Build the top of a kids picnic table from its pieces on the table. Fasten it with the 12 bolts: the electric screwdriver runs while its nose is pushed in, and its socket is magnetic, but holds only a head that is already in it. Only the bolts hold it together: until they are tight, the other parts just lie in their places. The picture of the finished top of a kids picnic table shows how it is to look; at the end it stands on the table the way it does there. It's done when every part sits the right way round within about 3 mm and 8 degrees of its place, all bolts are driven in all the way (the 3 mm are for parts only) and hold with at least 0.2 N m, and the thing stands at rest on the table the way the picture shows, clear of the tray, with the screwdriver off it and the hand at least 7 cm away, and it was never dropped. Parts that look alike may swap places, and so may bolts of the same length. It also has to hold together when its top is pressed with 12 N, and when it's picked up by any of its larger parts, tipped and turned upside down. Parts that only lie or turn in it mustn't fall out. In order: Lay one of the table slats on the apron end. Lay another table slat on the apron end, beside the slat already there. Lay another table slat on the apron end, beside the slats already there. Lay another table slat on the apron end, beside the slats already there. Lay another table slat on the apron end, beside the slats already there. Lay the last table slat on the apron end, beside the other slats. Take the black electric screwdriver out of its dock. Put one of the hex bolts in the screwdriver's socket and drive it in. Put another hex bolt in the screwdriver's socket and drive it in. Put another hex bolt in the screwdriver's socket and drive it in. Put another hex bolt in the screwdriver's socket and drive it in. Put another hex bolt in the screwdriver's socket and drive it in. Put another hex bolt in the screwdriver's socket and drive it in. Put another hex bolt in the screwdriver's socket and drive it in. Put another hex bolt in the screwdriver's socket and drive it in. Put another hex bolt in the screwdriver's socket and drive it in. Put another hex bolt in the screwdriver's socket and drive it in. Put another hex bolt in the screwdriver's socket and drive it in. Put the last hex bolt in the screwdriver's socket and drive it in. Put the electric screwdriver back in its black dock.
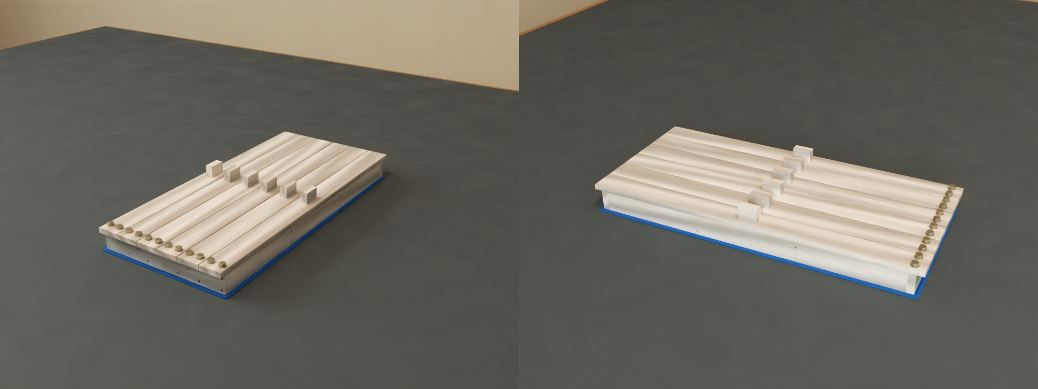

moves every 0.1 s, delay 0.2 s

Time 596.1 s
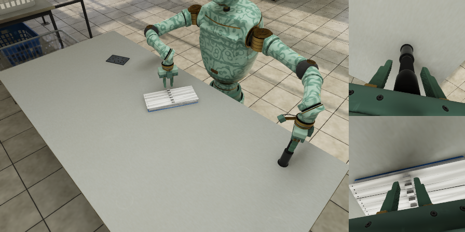C545 R489730544500600501597499526030e463676611 L625711413503600498547500589049e649661481

L500499500500500500490
L500499500500500500490
hold
hold
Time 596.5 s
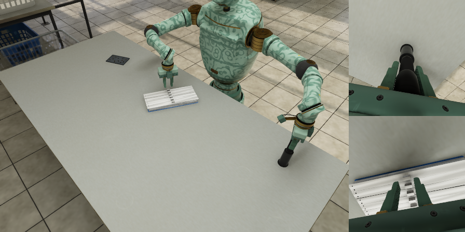C545 R489730544500600501597499526030e463676611 L625711413503600499546500589034e649661481

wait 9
L501497500
L501494500
L501485500
L501477500
L501465500
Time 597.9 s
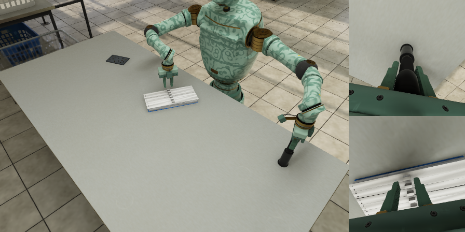C545 R489730543500600501597499526030e463676611 L625711413503600499547499589034e649661481

L500457500
L499455500
L500459501
L500469501
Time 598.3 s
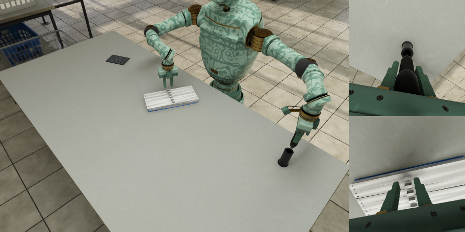C545 R489730543500600501597499526030e463676611 L626695413503600499546500589034e646656479

L500479501
L500489501
hold
hold
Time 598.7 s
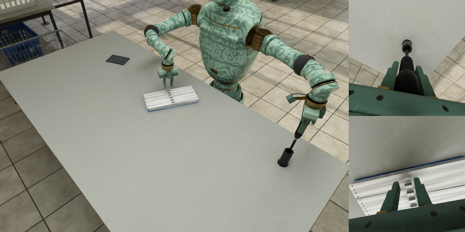C545 R489730543500600501597499526030e463676611 L626684413503600499546500589034e643653478

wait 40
B500499500
B500492500
B500481500
B500469500
